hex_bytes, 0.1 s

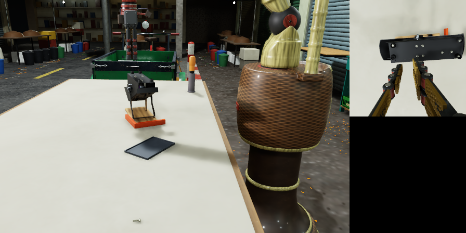R -186 139 1257, 1 100 1, 30 1 -95, 24. Base. Camera 400, 0 31 95, 100 -1 0

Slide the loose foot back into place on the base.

8057FE7FD800800800D14800800800
